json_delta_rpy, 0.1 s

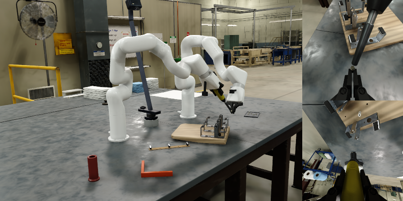R 434 150 253, 14 63 -76, -99 4 -15, 33. L 455 296 117, 11 -60 -79, -98 -18 0, 3. Camera 1361 -1286 538, -71 68 -19, 69 72 -4

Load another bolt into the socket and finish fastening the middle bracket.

{"right": {"grip": 0.00}, "left": {"position": {"x": -0.2, "y": -2.1, "z": 2.7}, "grip": 0.00}}
